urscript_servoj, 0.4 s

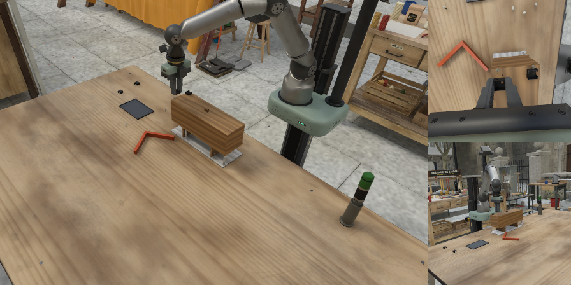R joints 11 34 -22 83 13 66 55, 561 -249 966, 0 0 -100, -100 0 0, 19. Torso joints 457. Base. Camera 1250 598 1620, -57 -51 -65, -70 71 6
servoj([0.1922, 0.5900, -0.3783, 1.4476, 0.2245, 1.1441, 0.9624])
rq_move(211)
set_torso([0.457])
set_base([0.000, 0.000, 0.0000])

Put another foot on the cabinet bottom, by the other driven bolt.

servoj([0.1953, 0.6001, -0.3731, 1.4622, 0.2290, 1.1197, 0.9509])
rq_move(218)
